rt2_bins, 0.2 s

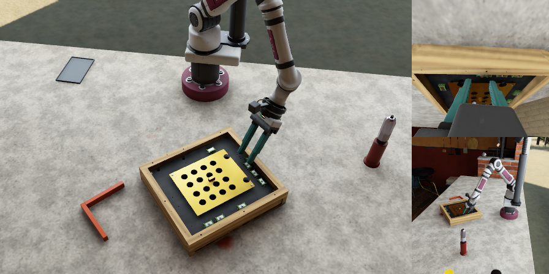R 371 174 78, 41 -37 -83, 76 64 9, 34. Camera 1135 170 966, -67 -10 -73, -15 99 0

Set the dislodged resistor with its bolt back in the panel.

0 129 129 126 128 128 128 136
